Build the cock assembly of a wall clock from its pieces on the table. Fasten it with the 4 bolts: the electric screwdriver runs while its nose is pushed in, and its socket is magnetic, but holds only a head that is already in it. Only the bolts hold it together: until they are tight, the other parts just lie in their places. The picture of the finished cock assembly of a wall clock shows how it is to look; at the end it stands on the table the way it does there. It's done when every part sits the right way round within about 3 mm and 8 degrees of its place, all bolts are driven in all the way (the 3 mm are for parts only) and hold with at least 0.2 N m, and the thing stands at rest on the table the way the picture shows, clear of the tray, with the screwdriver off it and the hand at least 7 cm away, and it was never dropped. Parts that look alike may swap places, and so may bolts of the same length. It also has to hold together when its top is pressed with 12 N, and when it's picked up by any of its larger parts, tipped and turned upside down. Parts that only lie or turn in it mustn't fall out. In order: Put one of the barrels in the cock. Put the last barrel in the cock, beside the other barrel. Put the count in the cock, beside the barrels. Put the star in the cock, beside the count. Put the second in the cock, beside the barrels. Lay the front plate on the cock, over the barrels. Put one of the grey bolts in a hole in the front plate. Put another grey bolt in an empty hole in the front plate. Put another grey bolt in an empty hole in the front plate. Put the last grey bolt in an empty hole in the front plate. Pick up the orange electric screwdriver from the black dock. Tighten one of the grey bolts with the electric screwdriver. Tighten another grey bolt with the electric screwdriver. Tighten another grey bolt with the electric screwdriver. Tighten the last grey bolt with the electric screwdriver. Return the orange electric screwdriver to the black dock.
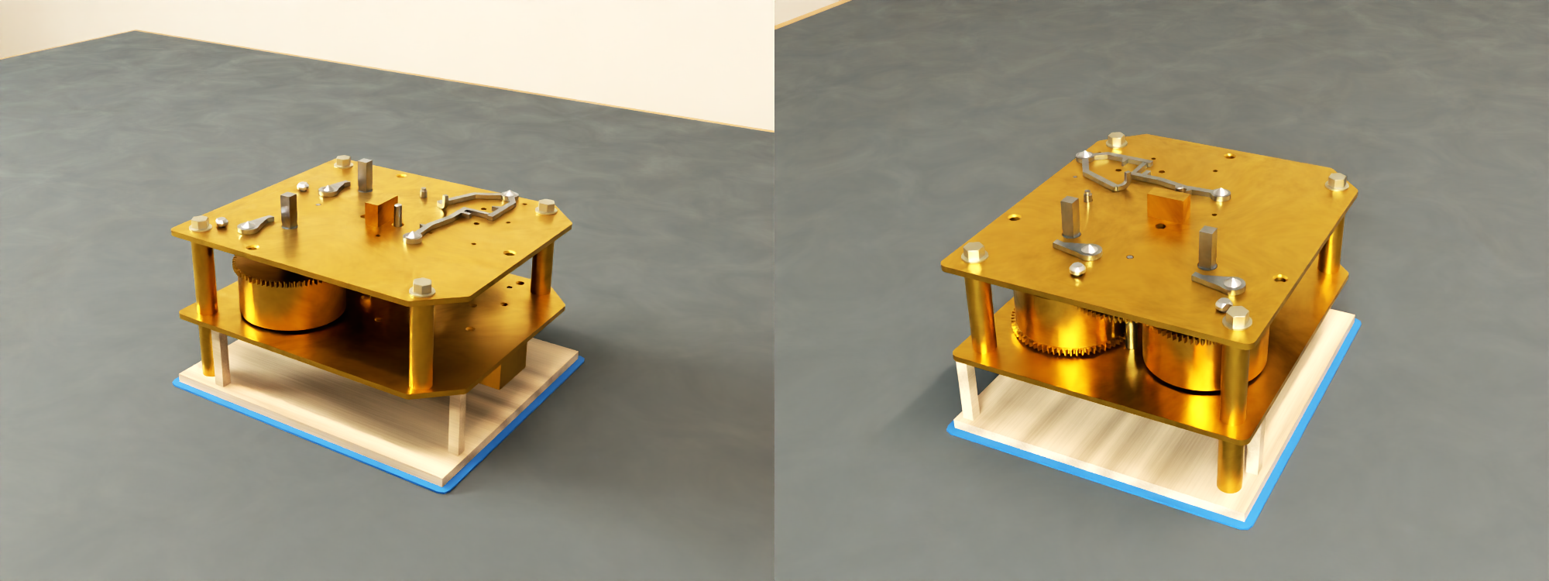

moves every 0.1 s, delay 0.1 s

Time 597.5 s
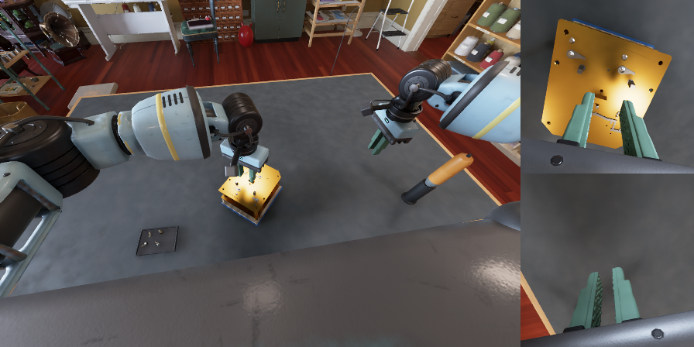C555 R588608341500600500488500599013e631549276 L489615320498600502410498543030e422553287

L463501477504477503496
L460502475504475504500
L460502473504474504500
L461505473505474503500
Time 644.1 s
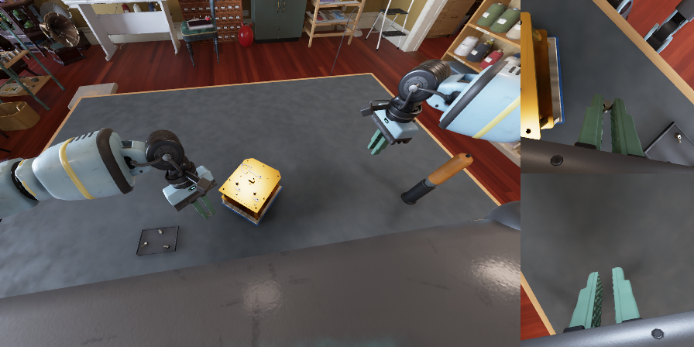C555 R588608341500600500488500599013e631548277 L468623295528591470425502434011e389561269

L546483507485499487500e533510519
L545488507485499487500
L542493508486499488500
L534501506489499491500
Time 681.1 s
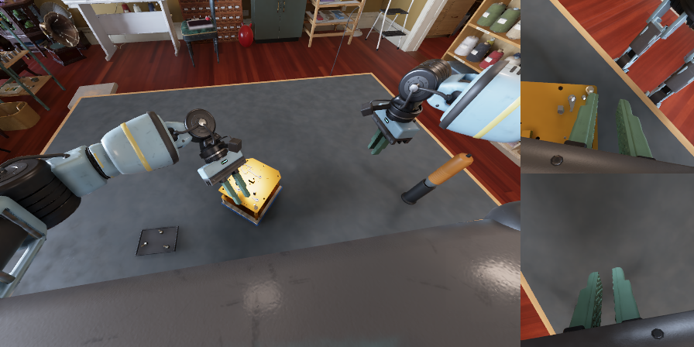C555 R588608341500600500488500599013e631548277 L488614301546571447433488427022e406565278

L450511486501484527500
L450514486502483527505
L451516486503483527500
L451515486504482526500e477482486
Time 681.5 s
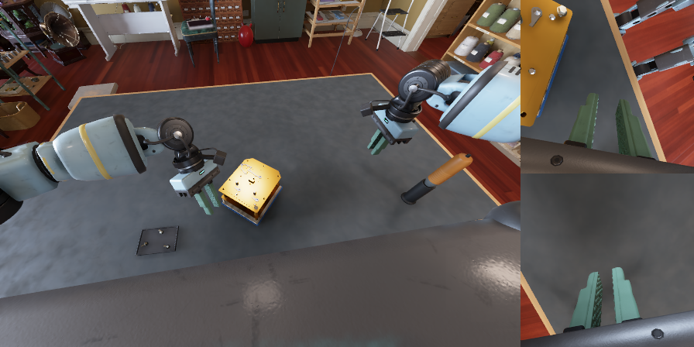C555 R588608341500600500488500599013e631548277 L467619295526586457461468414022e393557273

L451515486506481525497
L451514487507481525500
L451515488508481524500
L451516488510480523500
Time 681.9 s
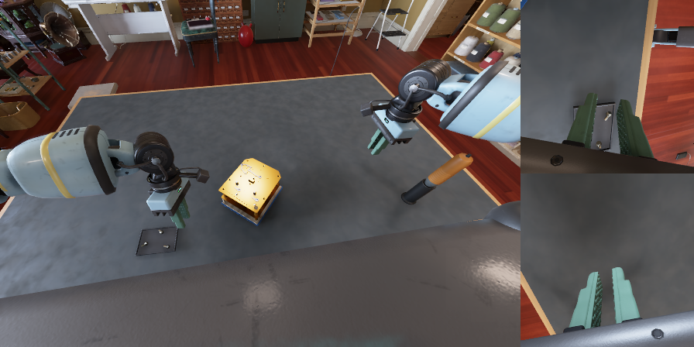C555 R588608341500600500488500599013e631548277 L446625289502595468499468405024e383551266

L452515488511481522500
L454513489511483520500
L463514491510486516500e490500488
L474515493507490511500
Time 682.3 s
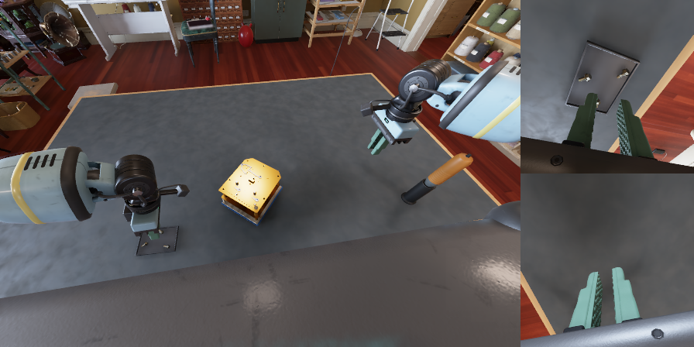C555 R588608341500600500488500599013e631548277 L425632284478596481534489406024e376550258

L485513496504494506500
L494510498502497503500
L499506500
L500502500
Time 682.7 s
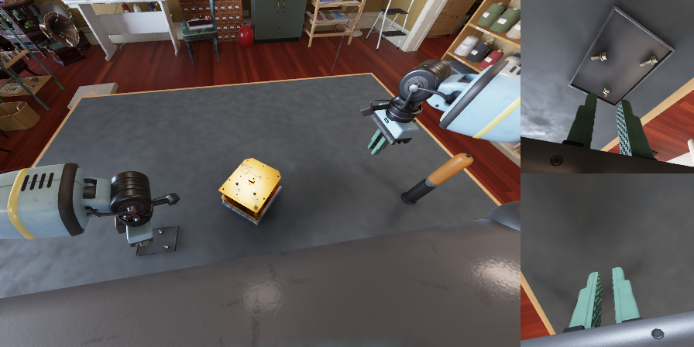C555 R588608341500600500488500599013e631548277 L417637282470594485544500410024e374551256

hold
hold
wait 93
L499502500
L498504499500500500503
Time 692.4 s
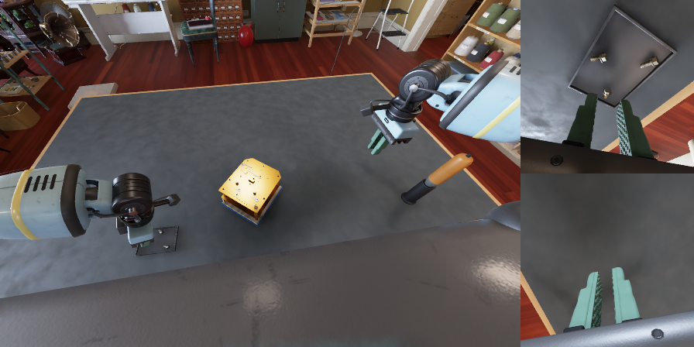C555 R588608341500600500488500599013e631548277 L417638282469594485544500410024e374551256

L497507498
L497508497500500500493
L497509497
L496510498500501500500
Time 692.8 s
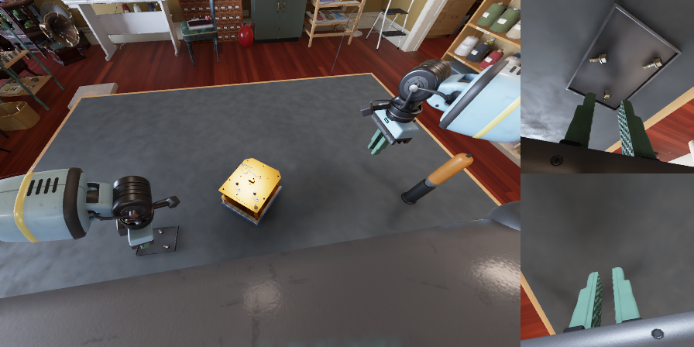C555 R588608341500600500488500599013e631548277 L416640281469594485544500410021e374553255

L496510499
L497508499
L497507499
L498507499
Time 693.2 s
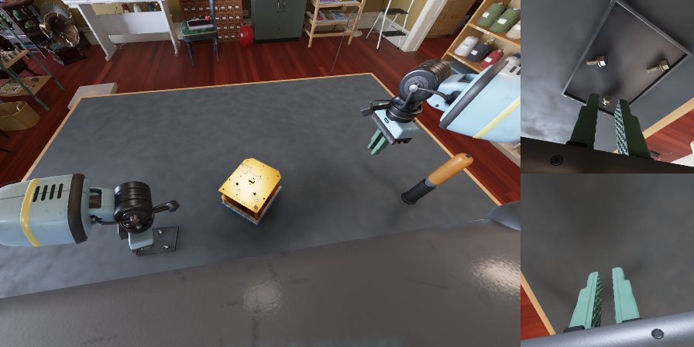C555 R588608341500600500488500599013e631548277 L415644280469594485543500410020e374554255

L498505499
L499503500
hold
L500501500
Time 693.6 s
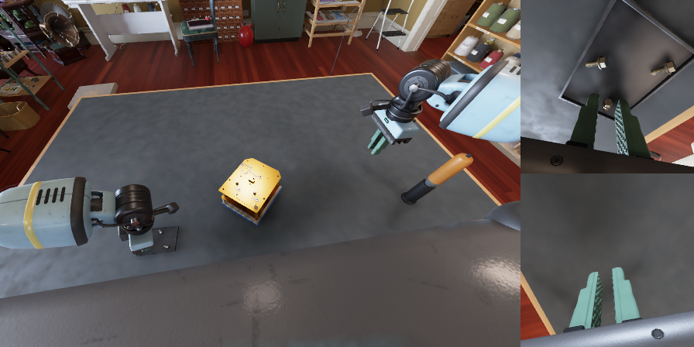C555 R588608341500600500488500599013e631548277 L414646280469594485543500410020e374555254

L500501500500500500480
hold
hold
hold
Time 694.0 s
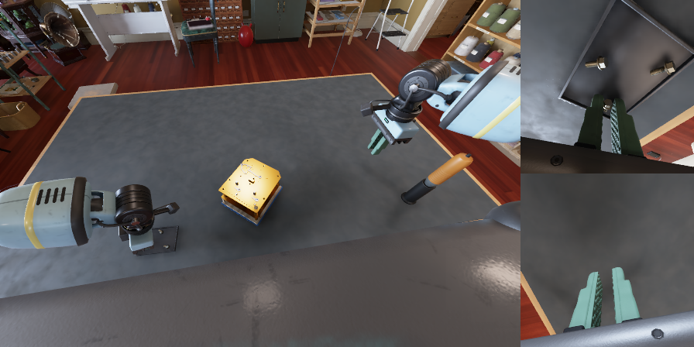C555 R588608341500600500488500599013e631548277 L414646280469594485543500410011e374556254

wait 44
L502498501501500499500
L505493503502499497500
L513485508504499493500
L523478513507499488500
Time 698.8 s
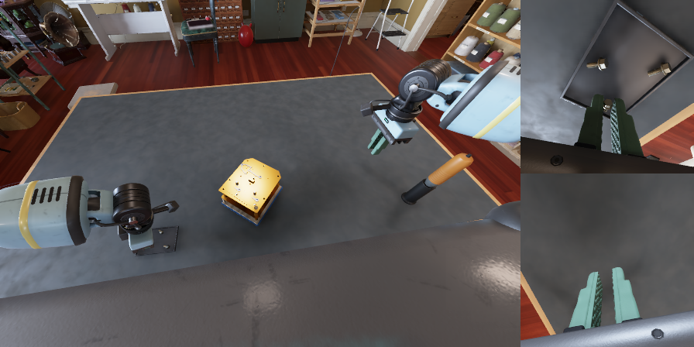C555 R588608341500600500488500599013e631548277 L416644281473595487544500410011e373555254

L532476519510499484500e494489493
L538479523512498480500
L541480526513497478500
L543481526513497477500
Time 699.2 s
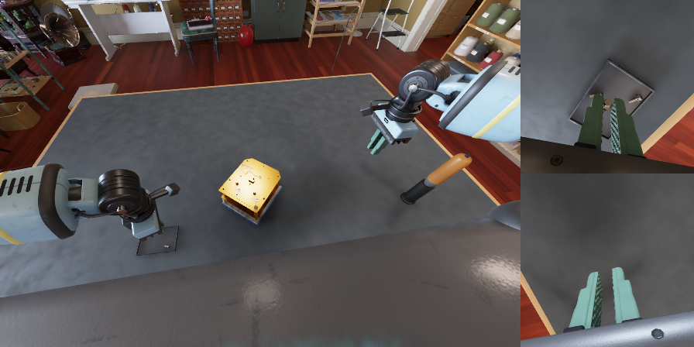C555 R588609341500600500488500599013e630548277 L430635290497600502546503411011e371552251

L544480527513498477500e498501497
L545480527513498477500
L545478528513498477500
L542477528513498476500
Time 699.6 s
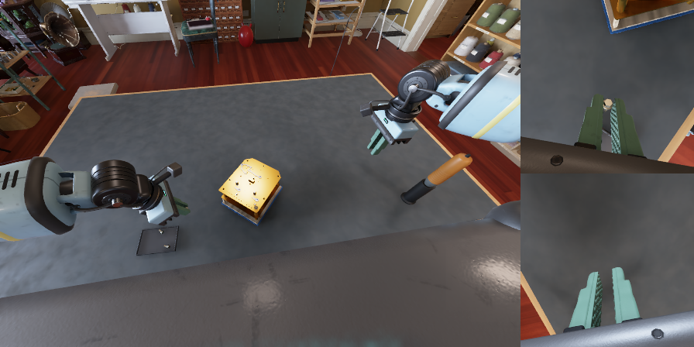C555 R588609341500600500488500599013e630548277 L449626301530593521551503414011e370553250

L541477528513498476500e502510502
L540479526513498477500
L536485522511499480500
L528496516508499484500
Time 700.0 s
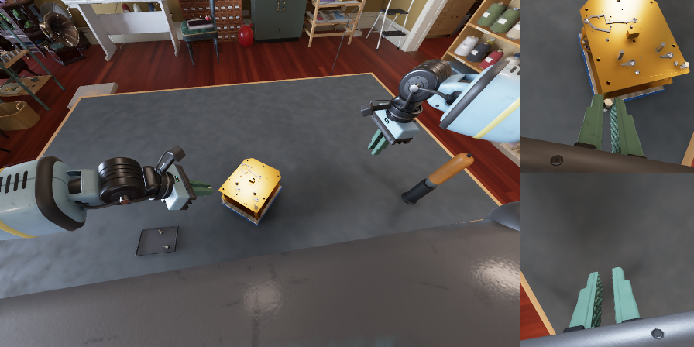C555 R588608341500600500488500599013e631548277 L466616312557573538554502416011e372557251

L517508511505499490500
L507515505
L501515502
L500511500500500500500
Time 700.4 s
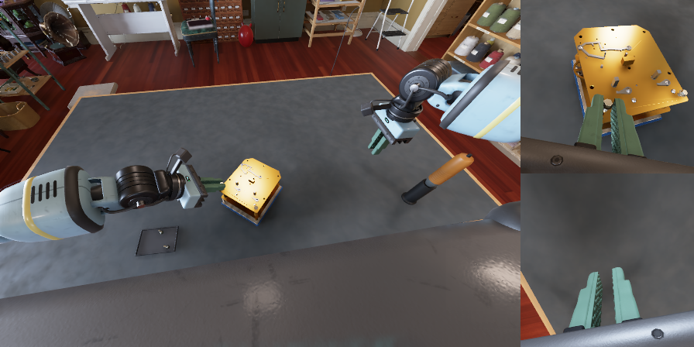C555 R588608341500600500488500599013e631548276 L473619316565563542554500416011e375564252

L500506500
L500503500
hold
hold
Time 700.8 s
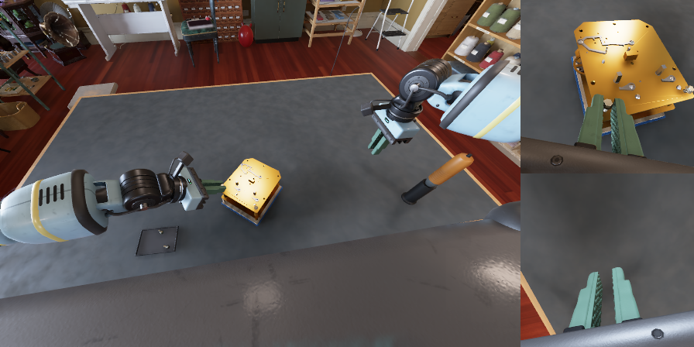C555 R588608341500600500488500599013e631548277 L473622317565563542554500416011e375566252

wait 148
L501501500
L502503501
hold
hold
hold
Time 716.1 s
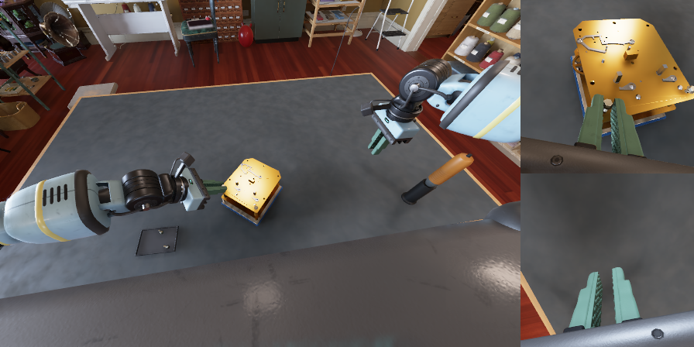C555 R588608341500600500488500599013e631548277 L473623317565563542554500416011e376567252

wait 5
L500501500
hold
hold
hold
hold
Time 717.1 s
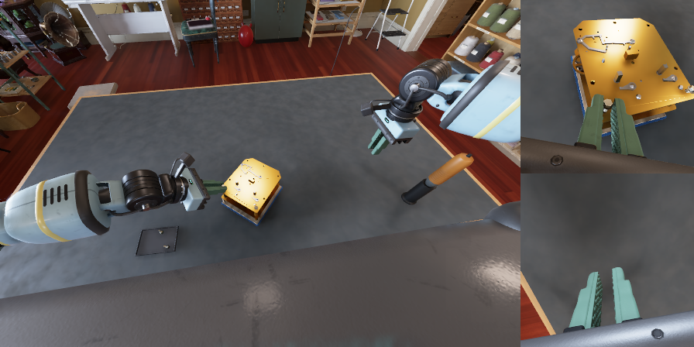C555 R588608341500600500488500599013e631548277 L473623317565563542554500416011e376567252

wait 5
L500501500
L500503500
L500505500
hold
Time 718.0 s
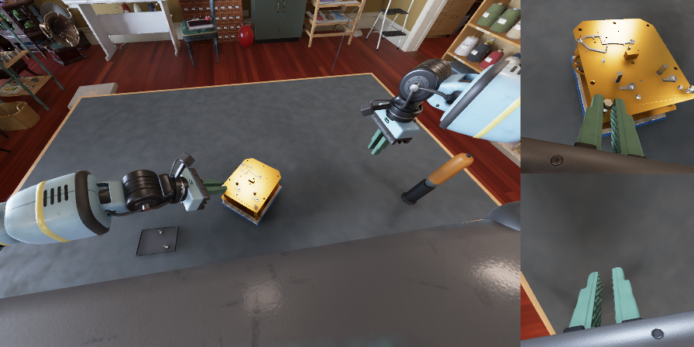C555 R588608341500600500488500599013e631548277 L473623317566562543554500416011e376567252

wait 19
L499504500
L499503500
hold
hold
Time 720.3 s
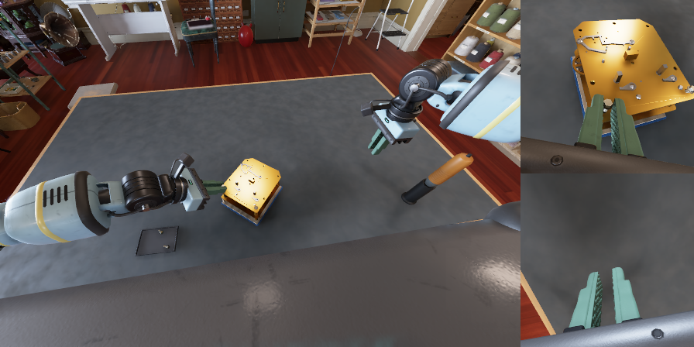C555 R588608341500600500488500599013e631548277 L473623317566562542554500416011e375567252

hold
L498503500
Le500496501
hold
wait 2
